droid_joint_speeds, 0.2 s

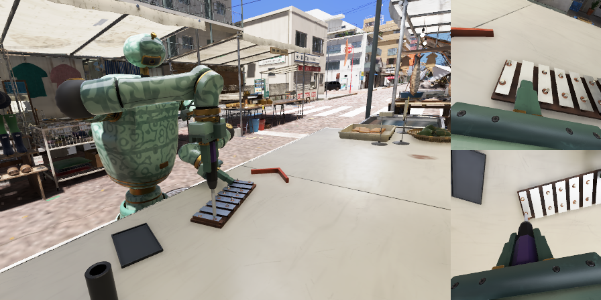R joints 110 46 -92 87 133 -114 80, 573 -278 181, 0 -1 -100, 1 100 -1, 28. L joints 70 7 -99 104 35 -121 -39, 511 -34 33, 88 0 -47, 0 -100 1, 0. Torso joints 223. Base. Camera 874 -787 374, -43 87 -25, 90 44 -5

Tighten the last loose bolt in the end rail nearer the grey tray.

[0.00, 0.02, 0.00, 0.04, 0.00, 0.00, 0.01, 0.83, 0.00, 0.00, 0.00, 0.00, 0.00, 0.00, 0.00, 1.00, 0.000, 0.000, 0.000, 0.00]
